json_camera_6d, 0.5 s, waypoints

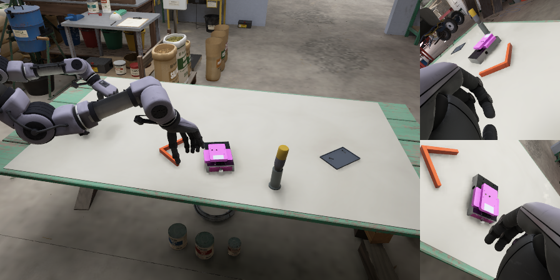R -83 46 968, 16 93 34, 39 -37 84, 66, tips 14 6 124, 24 87 125, 5 87 125, -14 88 122, -37 88 110. L -457 -142 1413, 15 84 52, -92 -8 39, 0, tips 15 -35 108, 22 -58 109, 5 -43 74, -11 -40 66, -27 -38 59. Base. Camera 827, 1 -82 -58
{"right": {"position": [-0.083, 0.046, 0.968], "rotation": [-0.906, 0.003, 0.424, 0.392, -0.374, 0.840], "gripper": 0.066, "thumb": [0.014, 0.006, 0.124], "index": [0.024, 0.087, 0.125], "middle": [0.005, 0.087, 0.125], "ring": [-0.014, 0.088, 0.122], "little": [-0.037, 0.088, 0.110]}, "left": {"position": [-0.457, -0.142, 1.413], "rotation": [-0.374, 0.531, -0.761, -0.915, -0.079, 0.395], "gripper": 0.000, "thumb": [0.015, -0.035, 0.108], "index": [0.022, -0.058, 0.109], "middle": [0.005, -0.043, 0.074], "ring": [-0.011, -0.040, 0.066], "little": [-0.027, -0.038, 0.059]}, "base": [0.000, 0.000, 0.000]}

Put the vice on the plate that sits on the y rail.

{"right": {"position": [-0.083, 0.045, 0.969], "rotation": [-0.907, 0.004, 0.421, 0.388, -0.380, 0.840], "gripper": 0.066, "thumb": [0.014, 0.006, 0.124], "index": [0.024, 0.087, 0.125], "middle": [0.005, 0.088, 0.126], "ring": [-0.015, 0.088, 0.122], "little": [-0.037, 0.087, 0.110]}, "left": {"position": [-0.456, -0.143, 1.414], "rotation": [-0.374, 0.532, -0.760, -0.915, -0.080, 0.395], "gripper": 0.001, "thumb": [0.015, -0.036, 0.108], "index": [0.021, -0.057, 0.109], "middle": [0.005, -0.043, 0.073], "ring": [-0.011, -0.040, 0.066], "little": [-0.027, -0.037, 0.059]}, "base": [-0.006, -0.007, 0.008]}
